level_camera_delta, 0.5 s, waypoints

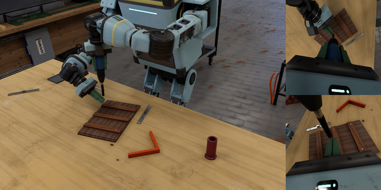R -219 737 1248, 75 57 -34, -41 0 -91, 2. L -210 569 1249, 0 100 0, 96 0 27, 35. Base. Camera 836, -2 50 87, 100 3 0

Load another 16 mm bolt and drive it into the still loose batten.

R499486505500499499498 L501498500500500500465 B500500500
